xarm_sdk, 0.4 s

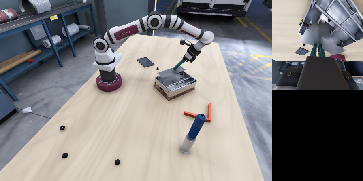R 415 150 121, -48 12 -87, -24 -97 0, 6. Camera 400 -648 591, -23 71 -66, 95 30 0
arm.set_servo_cartesian([415.5, 149.8, 120.6, -179.8, 29.8, -13.8])
arm.set_gripper_position(66)

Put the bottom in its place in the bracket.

arm.set_servo_cartesian([416.5, 150.1, 112.1, -179.9, 29.8, -13.9])
arm.set_gripper_position(5)
